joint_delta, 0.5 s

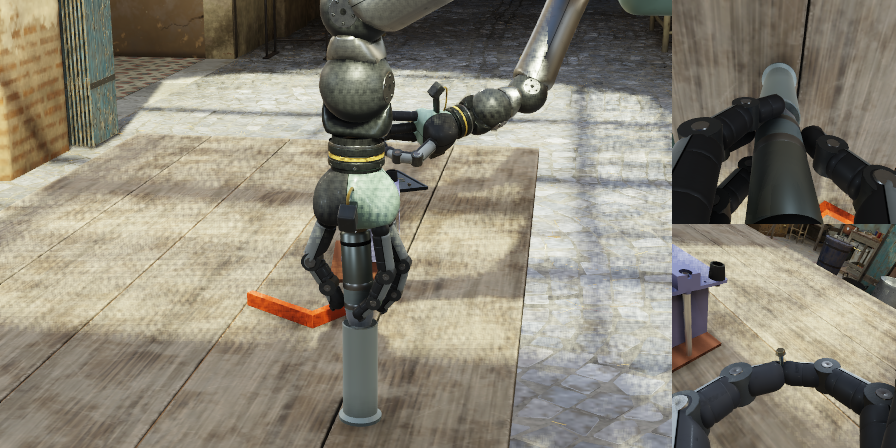R joints 28 64 -95 101 40 9 122, 489 -215 130, 77 60 -23, 64 -68 36, 0, tips 0 -8 128, 23 93 137, 0 5 130, -23 89 139. L joints 101 83 -128 96 -62 -1 -77, 397 543 145, 1 -2 -100, 100 0 1, 32, tips 0 21 146, 23 -9 148, 0 -29 147, -23 -7 147. Torso joints 835. Camera 193 1647 568, 19 -94 -29, -98 -20 -1

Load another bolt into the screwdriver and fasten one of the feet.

R500500500501501500500500t500503497i500501499m500497499r500499501 L500501500501501500500480t500475489i500511496m500520494r500510494
